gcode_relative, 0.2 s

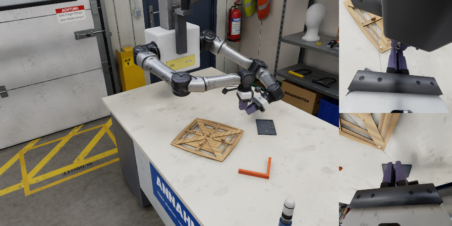R 548 105 134, 0 0 -100, -89 45 0, 6. L 560 136 104, -25 -83 -50, -96 29 0, 2. Base. Camera 1524 -851 896, -77 40 -51, 49 87 -6

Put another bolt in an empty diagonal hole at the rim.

T1 G91 G1 X0.0 Y0.0 Z0.0 A0.0 B0.0 C0.0 S0.1
T2 G91 G1 X-0.4 Y0.1 Z-0.1 A0.0 B0.0 C0.0 S15.7
